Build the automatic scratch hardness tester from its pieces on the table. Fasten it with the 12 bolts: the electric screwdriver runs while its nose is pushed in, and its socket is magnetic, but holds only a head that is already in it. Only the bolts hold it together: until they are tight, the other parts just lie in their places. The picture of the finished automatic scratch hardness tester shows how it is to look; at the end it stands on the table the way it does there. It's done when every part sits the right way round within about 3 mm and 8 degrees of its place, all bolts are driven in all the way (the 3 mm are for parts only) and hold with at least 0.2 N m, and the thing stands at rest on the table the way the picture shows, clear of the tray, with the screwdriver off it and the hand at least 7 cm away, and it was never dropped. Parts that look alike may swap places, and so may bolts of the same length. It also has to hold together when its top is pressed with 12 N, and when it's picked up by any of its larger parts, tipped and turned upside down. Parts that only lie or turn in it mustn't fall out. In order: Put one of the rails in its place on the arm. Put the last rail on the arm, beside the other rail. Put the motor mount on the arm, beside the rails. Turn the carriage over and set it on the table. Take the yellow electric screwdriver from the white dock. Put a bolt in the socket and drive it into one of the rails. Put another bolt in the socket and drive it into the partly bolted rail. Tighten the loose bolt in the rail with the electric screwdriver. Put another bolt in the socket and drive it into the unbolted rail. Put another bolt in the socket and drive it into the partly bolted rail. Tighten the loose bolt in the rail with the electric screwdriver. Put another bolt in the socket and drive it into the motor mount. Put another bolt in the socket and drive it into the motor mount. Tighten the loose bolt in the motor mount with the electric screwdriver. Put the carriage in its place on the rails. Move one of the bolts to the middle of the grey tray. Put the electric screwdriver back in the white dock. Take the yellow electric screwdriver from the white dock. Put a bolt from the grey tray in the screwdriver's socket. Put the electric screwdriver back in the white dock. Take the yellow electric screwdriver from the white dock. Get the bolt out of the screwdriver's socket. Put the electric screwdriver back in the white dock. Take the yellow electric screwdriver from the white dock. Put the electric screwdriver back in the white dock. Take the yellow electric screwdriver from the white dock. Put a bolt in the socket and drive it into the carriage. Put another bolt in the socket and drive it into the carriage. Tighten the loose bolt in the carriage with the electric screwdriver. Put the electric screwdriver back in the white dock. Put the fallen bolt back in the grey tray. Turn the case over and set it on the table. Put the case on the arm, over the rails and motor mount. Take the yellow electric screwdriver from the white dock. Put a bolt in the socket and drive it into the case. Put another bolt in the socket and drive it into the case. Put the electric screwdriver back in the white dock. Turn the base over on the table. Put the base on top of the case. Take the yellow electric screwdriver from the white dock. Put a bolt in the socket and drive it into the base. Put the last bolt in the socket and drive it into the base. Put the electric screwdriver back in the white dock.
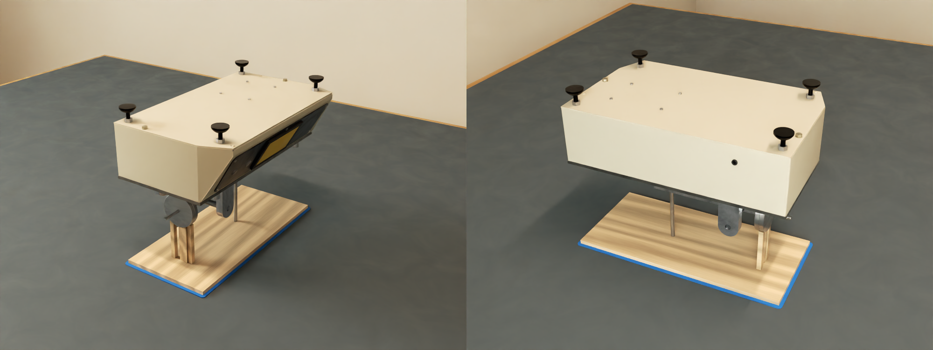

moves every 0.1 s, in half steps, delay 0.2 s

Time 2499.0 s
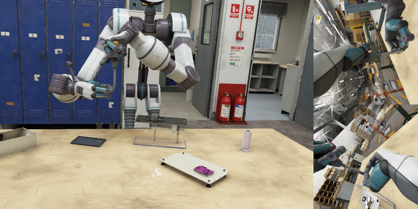C514 R454555552594502535534514407000t524549633i528564636m509554587e383580668 L464519539548542423582509557000t584382598i531449598m507453576e543552645

Li501500494
hold
hold
Li500500494
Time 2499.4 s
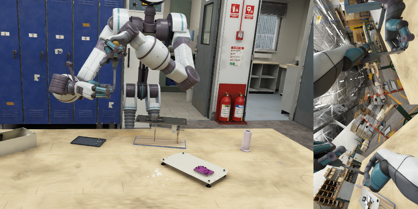C514 R454555552594502535534514407000t524549633i528564636m509554587e383580668 L464519539548542423582509557000t584382598i531449598m508454576e543552645

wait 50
Rt500503499
Rt500500499i499501499m500500502
Rt500495500i499507500m500500505
Rt500494500i498510500m500500506
Ri499508500m500500503
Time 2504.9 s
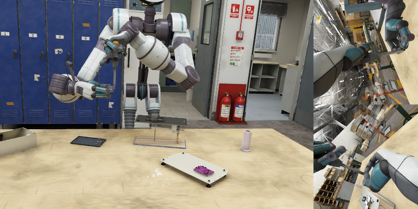C514 R454555552594502535534514407000t524549633i528565636m509554587e383580668 L464519539548542423582509557000t584382598i531449598m508454576e543552645

Rm500500502
hold
Rt500499500
hold
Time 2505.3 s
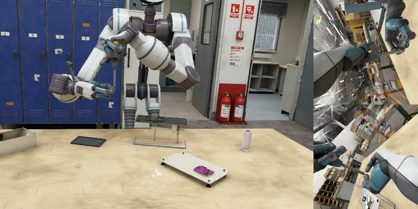C514 R454555552594502535534514407001t524543633i527574635m509554592e383580668 L464519539549541423582509557000t584382598i531449598m508454576e543552645

hold
R502500502
R504500503
hold
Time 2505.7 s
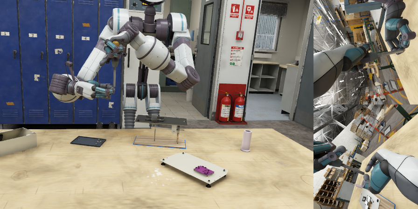C514 R454555552594502535534514407001t524542633i527574635m509554593e383580668 L464519539549541423582509557000t584382598i531449598m508454576e543552645

R504498501
hold
hold
Rt500501500i500499500
